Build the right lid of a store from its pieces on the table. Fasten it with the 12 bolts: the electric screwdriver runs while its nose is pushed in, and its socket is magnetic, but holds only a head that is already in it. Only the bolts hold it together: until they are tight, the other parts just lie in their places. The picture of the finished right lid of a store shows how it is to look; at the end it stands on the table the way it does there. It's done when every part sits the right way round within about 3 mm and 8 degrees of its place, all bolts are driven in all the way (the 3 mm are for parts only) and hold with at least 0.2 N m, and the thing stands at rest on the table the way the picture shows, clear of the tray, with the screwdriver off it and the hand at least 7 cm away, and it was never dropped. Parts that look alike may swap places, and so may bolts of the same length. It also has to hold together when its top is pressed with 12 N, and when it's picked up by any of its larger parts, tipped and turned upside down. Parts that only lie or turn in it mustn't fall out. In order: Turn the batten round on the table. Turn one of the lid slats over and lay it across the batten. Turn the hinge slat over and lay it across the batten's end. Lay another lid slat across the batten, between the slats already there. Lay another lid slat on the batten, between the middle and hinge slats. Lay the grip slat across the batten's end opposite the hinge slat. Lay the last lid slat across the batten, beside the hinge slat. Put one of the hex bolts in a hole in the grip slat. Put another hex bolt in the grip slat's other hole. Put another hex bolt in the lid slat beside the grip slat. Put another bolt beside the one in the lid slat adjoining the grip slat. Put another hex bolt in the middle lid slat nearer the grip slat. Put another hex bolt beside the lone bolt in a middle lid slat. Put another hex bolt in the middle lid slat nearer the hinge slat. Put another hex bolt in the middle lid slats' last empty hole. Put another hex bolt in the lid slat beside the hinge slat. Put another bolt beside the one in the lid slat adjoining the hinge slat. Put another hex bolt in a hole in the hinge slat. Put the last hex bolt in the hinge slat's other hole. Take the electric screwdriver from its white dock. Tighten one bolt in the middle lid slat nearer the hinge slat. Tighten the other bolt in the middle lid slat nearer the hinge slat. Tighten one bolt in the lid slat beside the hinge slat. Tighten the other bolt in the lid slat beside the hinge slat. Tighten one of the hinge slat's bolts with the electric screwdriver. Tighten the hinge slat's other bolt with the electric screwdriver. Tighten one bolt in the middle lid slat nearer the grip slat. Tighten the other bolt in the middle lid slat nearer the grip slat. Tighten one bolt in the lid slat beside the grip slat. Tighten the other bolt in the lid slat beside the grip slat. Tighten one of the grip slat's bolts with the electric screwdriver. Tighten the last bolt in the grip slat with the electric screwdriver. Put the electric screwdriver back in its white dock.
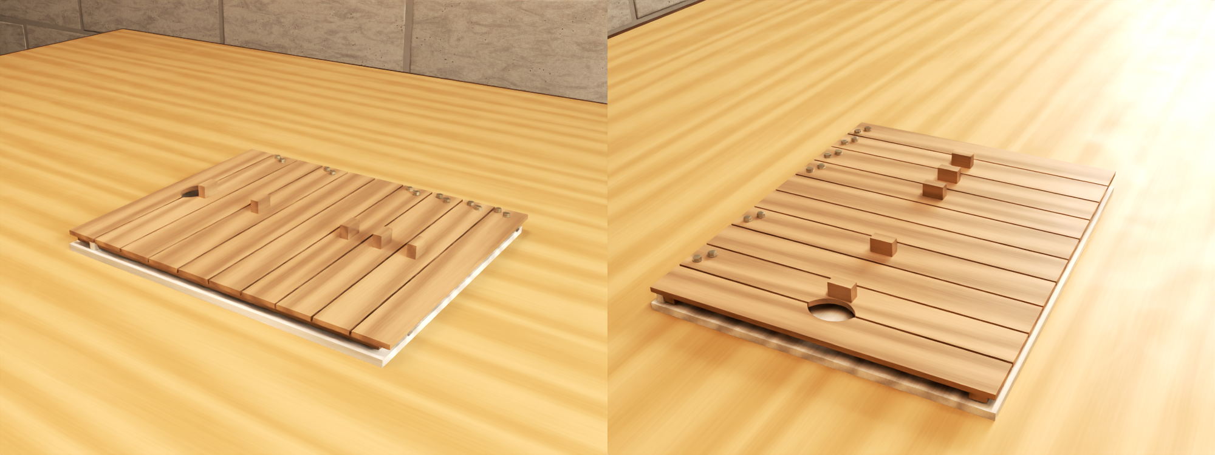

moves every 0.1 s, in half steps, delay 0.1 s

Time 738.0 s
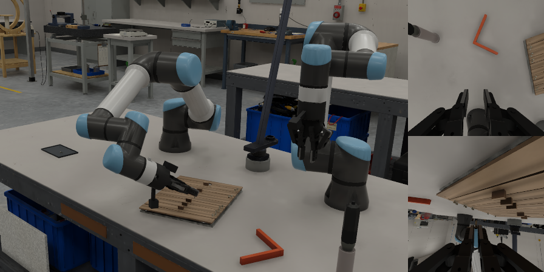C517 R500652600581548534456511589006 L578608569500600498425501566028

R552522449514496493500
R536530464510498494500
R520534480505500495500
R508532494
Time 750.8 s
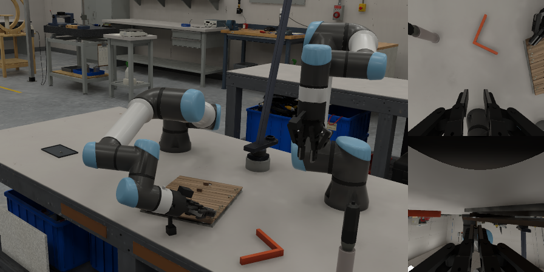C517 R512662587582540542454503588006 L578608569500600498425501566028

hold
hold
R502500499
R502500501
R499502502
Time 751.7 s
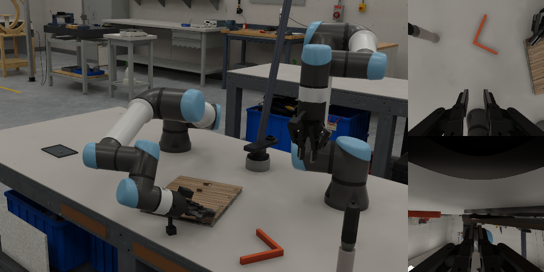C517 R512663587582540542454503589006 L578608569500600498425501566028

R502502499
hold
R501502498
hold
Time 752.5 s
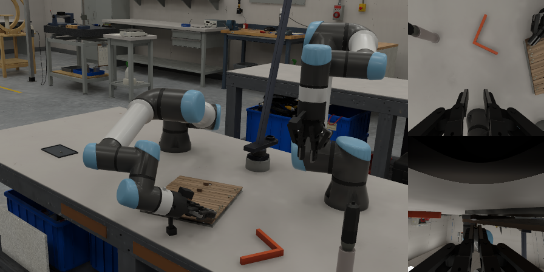C517 R512663587582540542454503588006 L578608569500600498425501566028

hold
hold
hold
hold
hold
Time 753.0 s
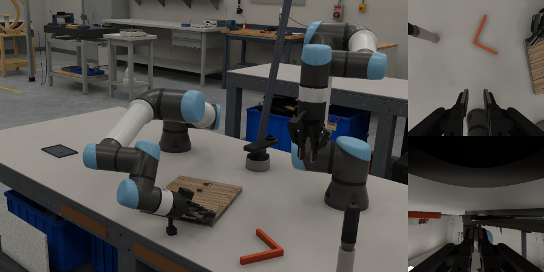C517 R512663587582540542454503588006 L578608569500600498425501566028

hold
hold
hold
hold
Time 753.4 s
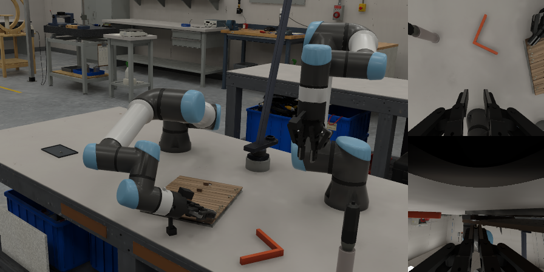C517 R512663587582540542454503588006 L578608569500600498425501566028

hold
hold
hold
hold
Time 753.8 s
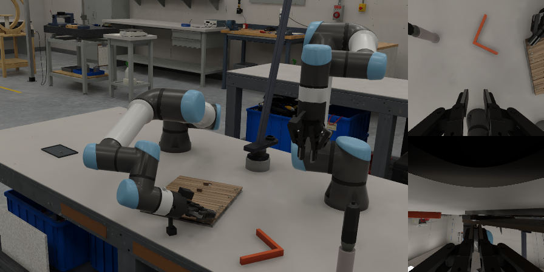C517 R512663587582540542454503588006 L578608569500600498425501566028

hold
hold
hold
hold
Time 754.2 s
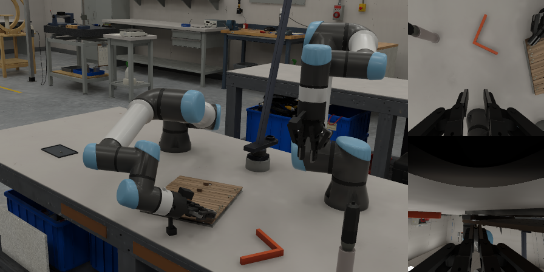C517 R512663587582540542454503588006 L578608569500600498425501566028

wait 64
R500500500500500500514
R500500500500500500508
hold
hold
R500498500
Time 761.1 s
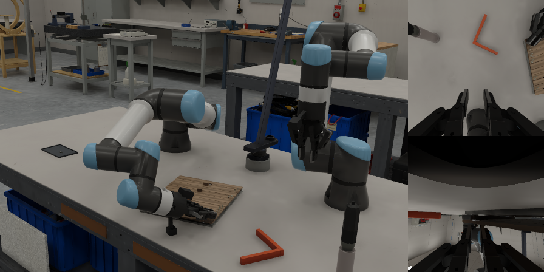C517 R512663587582540542454503588014 L578608569500600498425501566028

R500492500
R498482499
R498468501
R492456508494498498496
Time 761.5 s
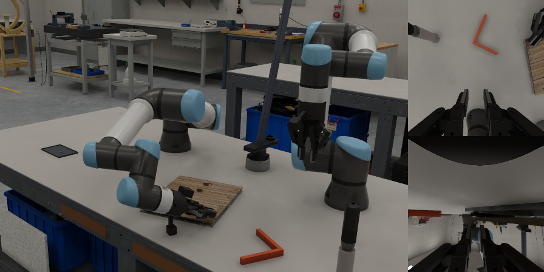C517 R512662587582540542454503589014 L578608569500600498425501566028

R480454522486496498500
R462460536476496496500
R446474550464494495500
R434488562458490495500
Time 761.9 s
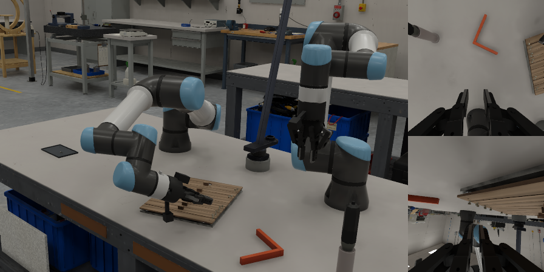C517 R508653592582542539452513587010 L578608569500600498425501566028

R431492569455488497500
R428492570455488497500
R426490570455488499500
R429494568456488501500
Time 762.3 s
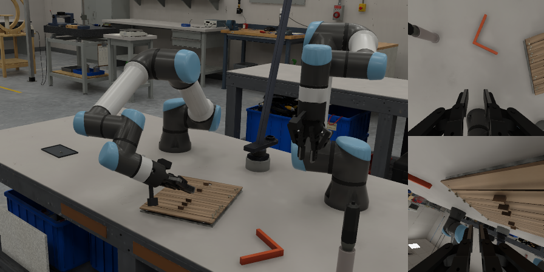C517 R491650608581551529446545571010 L578608569500600498425501566028

R429496568456486503500
R429496568459484506500
R429496568459484506500
R428498570459484506500
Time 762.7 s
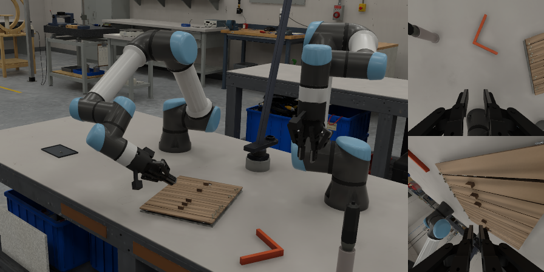C517 R476649623578560520439563547010 L578608569500600498425501566028

R428498572461482506500
R428498570463482509500
R429500568464482511500
R429500568466480512500
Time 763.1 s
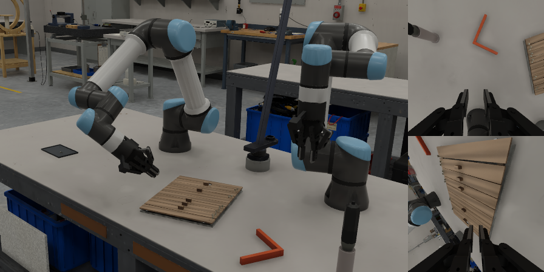C517 R460649639573568510432571519010 L578608569500600498425501566028

R426500570467478514500
R424500569467478514500
R427500568469478515500
R427500566471478515500
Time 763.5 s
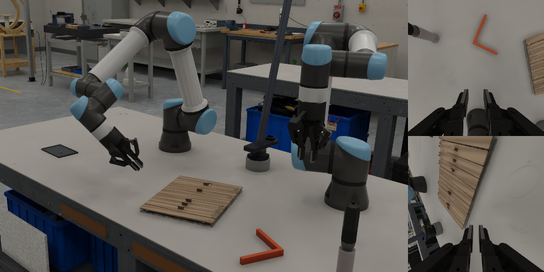C517 R444649654565576502425565490010 L578608569500600498425501566028

R427500568473478518500
R429502568475478518500
R427502568477476517500
R424504569479476517500
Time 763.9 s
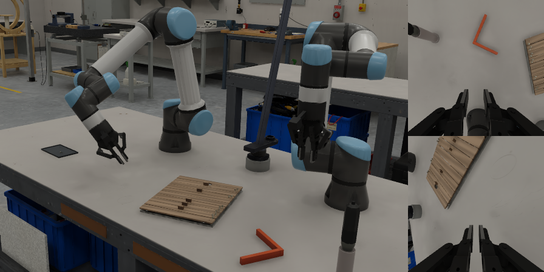C517 R431650667557582497422553468010 L578608569500600498425501566028

R427504568480476520500
R427504568480474520500
R427506568482474520500
R424508571484474521500
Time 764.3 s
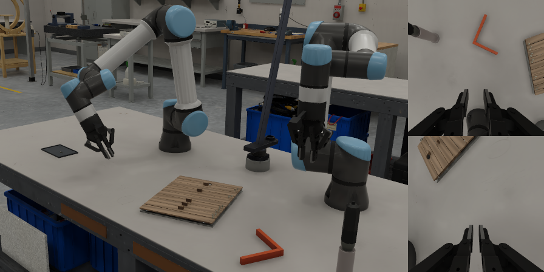C517 R415651682547588492424536446010 L578608569500600498425501566028

R426508570487474519500
R424508569489474520500
R427508568491474520500
R426508570493474521500
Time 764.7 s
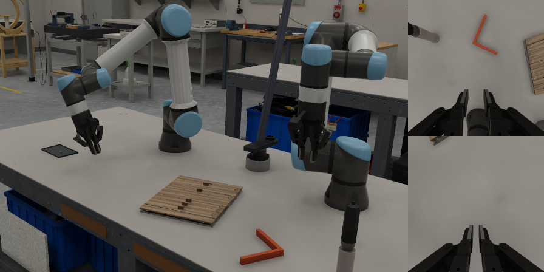C517 R397653700535593490434517427010 L578608569500600498425501566028

R429508568494474521500
R426508570497472520500
R426510570497472520500
R428512570499474518500
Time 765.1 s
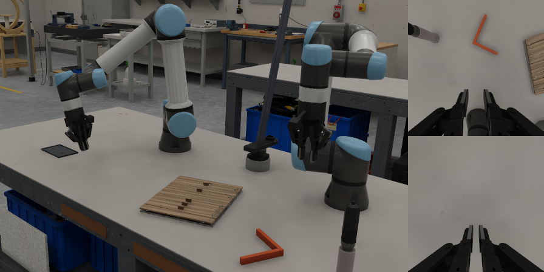C517 R381654715523597492449505414010 L578608569500600498425501566028

R426512570501474519500
R424512569502472517500
R427512568504474516500
R432514565506476516500
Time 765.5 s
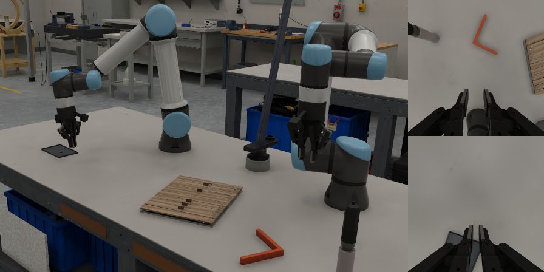C517 R366657731513599495467499405010 L578608569500600498425501566028

R443516553505480514500
R459520539504484509500
R476518523
R490514508501496502500
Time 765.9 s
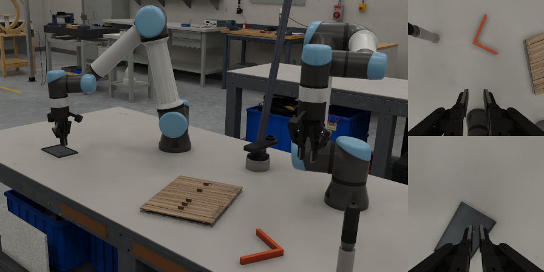C517 R356660741506600499480500402010 L578608569500600498425501566028

R496506501
hold
hold
hold
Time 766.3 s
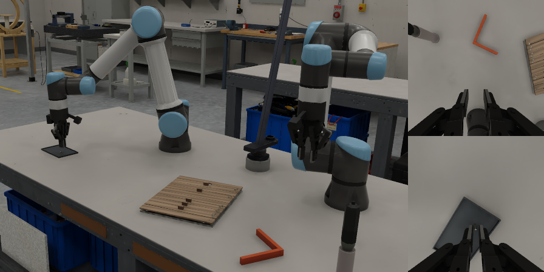C517 R354662742504600500482500402010 L578608569500600498425501566028

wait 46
R498502499
R493508502
R486514505
R480522505
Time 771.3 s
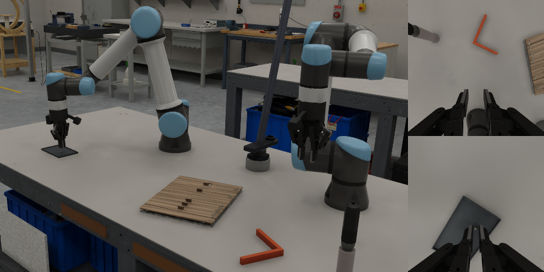C517 R353663742505600500482501402010 L578608569500600498425501566028

R478526507
R484524504
R493516502
R500510500
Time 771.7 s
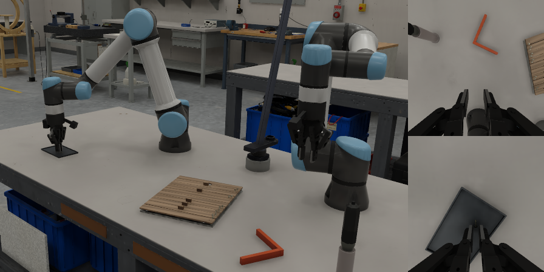C517 R349668743505600500482501402010 L578608569500600498425501566028

R500506500
hold
R500502500
hold
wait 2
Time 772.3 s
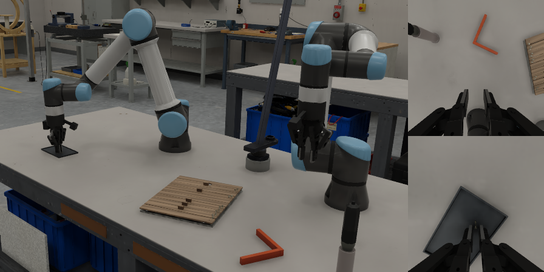C517 R350669743504600500482500402010 L578608569500600498425501566028

hold
hold
R500502500500502500495
R500502500500502500495
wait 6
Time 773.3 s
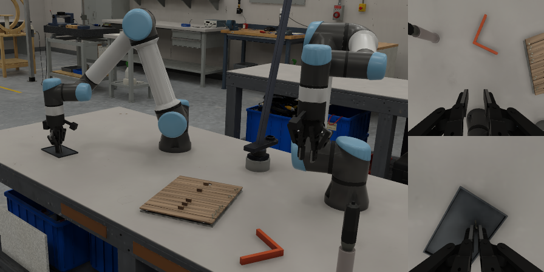C517 R349669743504600500481500402006 L578608569500600498425501566028

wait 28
R500500500
R502490501
R502478499
R511464490501504498500
R524458477500508494500
R539462462498514491500
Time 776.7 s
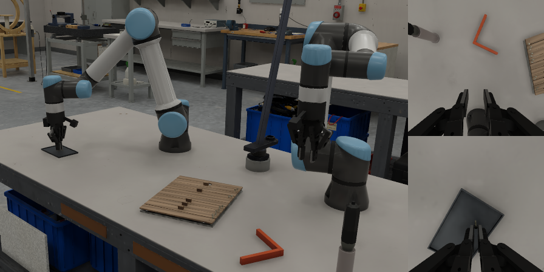C517 R351663742505600500479501402006 L578608569500600498425501566028

R553474448497520489500
R561484439497524487500
R565488434498526485500
R568490431498526483500
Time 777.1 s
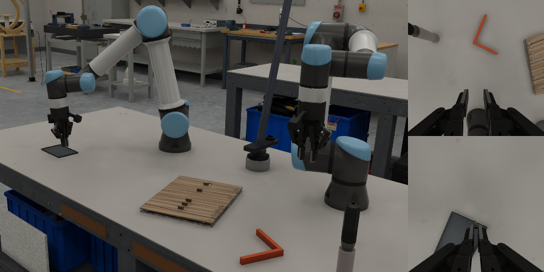C517 R363658730513599496464501407006 L578608569500600498425501566028

R569490431498526483500
R572490430501528482500
R572490430503528482500
R572492430505526481500
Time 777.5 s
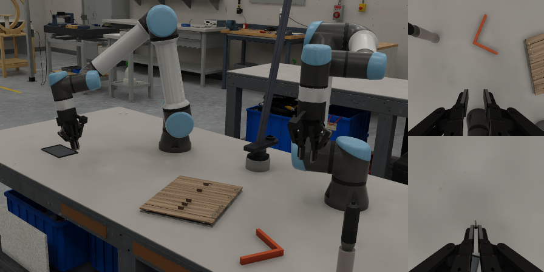C517 R376656717522597493448506415006 L578608569500600498425501566028

R574492428507528479500
R574490428509528480500
R575490426509528480500
R570490427511526480500
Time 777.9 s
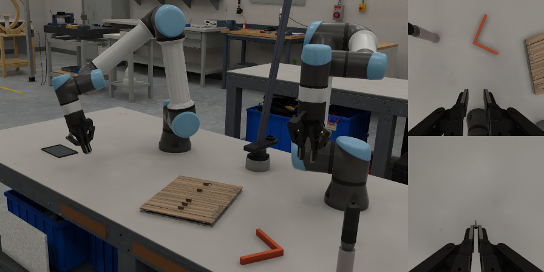C517 R392654701533594493433518428006 L578608569500600498425501566028

R572492430513526481500
R574494430516526479500
R572494430518526480500
R575494426520526480500
